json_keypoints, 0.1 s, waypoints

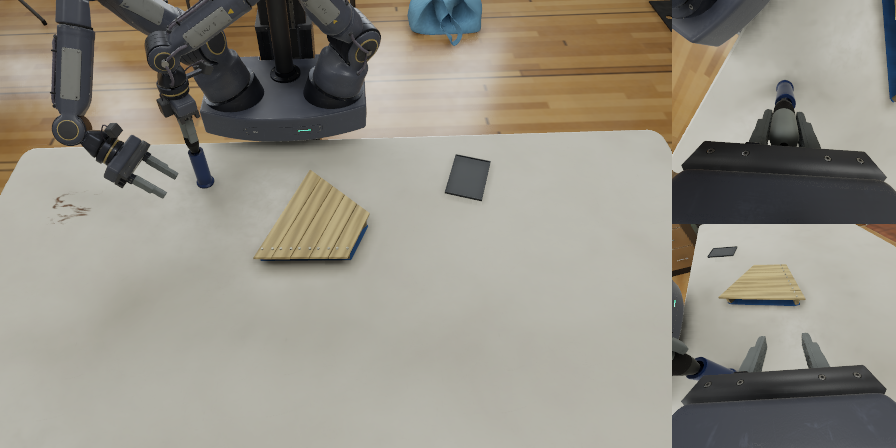R 458 -241 157, 21 79 -57, 97 -25 0, 50. L 303 -212 172, 0 0 -100, 82 58 0, 33. Base. Camera 1290 173 1011, -63 -2 -77, 1 100 -4
{"right": {"points": [433.3, -336.2, 225.9, 424.3, -232.1, 157.4, 492.0, -249.9, 157.1]}, "left": {"points": [302.8, -212.3, 291.9, 324.6, -197.2, 171.9, 281.1, -227.8, 171.9]}, "base": [0.0, 0.0, 0.000]}

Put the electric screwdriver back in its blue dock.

{"right": {"points": [432.9, -335.4, 227.2, 424.0, -231.5, 158.2, 491.7, -249.2, 158.3]}, "left": {"points": [303.0, -212.2, 287.9, 320.5, -200.0, 167.9, 285.3, -225.0, 168.0]}, "base": [-0.4, 0.3, 0.000]}
